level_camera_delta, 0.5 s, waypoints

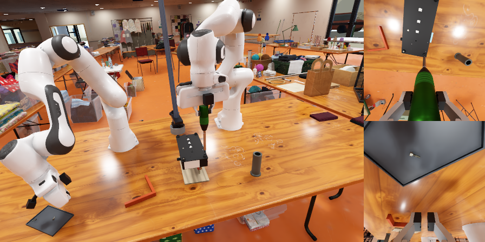R -506 579 600, 27 94 20, -61 1 80, 9. L 62 307 715, 0 100 0, 95 0 33, 35. Camera 651, -3 43 90, 100 7 0

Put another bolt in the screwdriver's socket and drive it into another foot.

R464517472476433507501 L500499500500500500490
